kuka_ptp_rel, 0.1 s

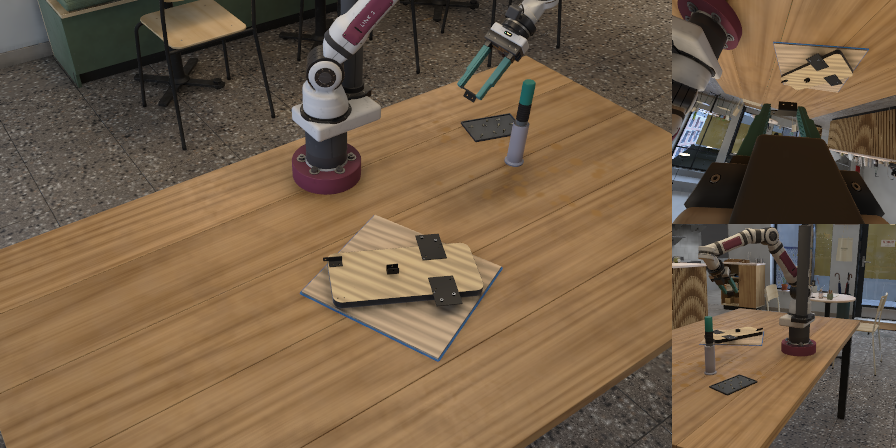R joints -58 32 79 -84 142 -103, 257 201 299, 5 -76 -65, 97 20 -16, 38. Camera 1183 -754 1045, -63 42 -65, 55 83 0

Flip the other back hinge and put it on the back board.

PTP_REL {A1 0.90, A2 2.80, A3 0.05, A4 -1.00, A5 -1.87, A6 3.54}
GRIP(28.5)
